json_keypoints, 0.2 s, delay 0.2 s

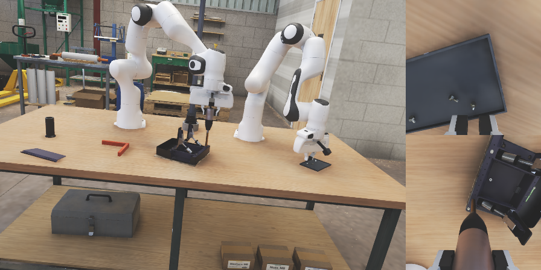R 425 95 216, 2 0 -100, -2 -100 0, 37. L 407 604 39, 0 0 -100, 46 -89 0, 11. Camera 1781 46 527, -95 2 -30, -1 99 10
{"right": {"points": [422.5, 95.3, 335.6, 425.3, 123.2, 215.5, 424.4, 66.7, 215.7]}, "left": {"points": [406.4, 603.5, 158.5, 413.8, 589.7, 38.6, 399.6, 617.3, 38.5]}}

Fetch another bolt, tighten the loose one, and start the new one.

{"right": {"points": [422.1, 94.5, 334.0, 424.9, 117.7, 214.0, 424.2, 70.6, 214.1]}, "left": {"points": [406.4, 603.6, 158.6, 413.8, 589.8, 38.6, 399.6, 617.4, 38.6]}}
